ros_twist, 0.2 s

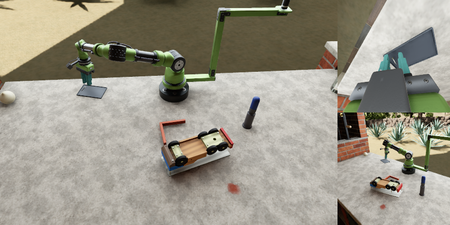R -86 -499 796, 11 -9 -99, 62 78 -1, 26. Camera 1060 -115 1685, -70 6 -71, 7 100 1

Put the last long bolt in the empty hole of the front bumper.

twist: {linear: {x: 0.005, y: 0.000, z: 0.000}, angular: {x: 0.00, y: 0.00, z: 0.00}}
gripper: {position: 0.026}
